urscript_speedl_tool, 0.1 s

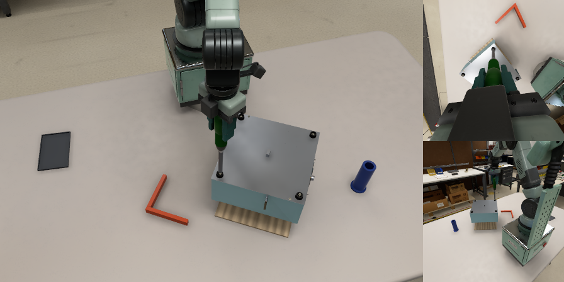R 25 702 590, 1 100 0, -68 1 73, 34. Camera 1085, 0 78 62, 100 0 0

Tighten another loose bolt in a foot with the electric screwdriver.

speedl(in_tool([-0.002, 0.005, 0.024, 0.00, 0.00, 0.00]), a=5)
rq_move(255)
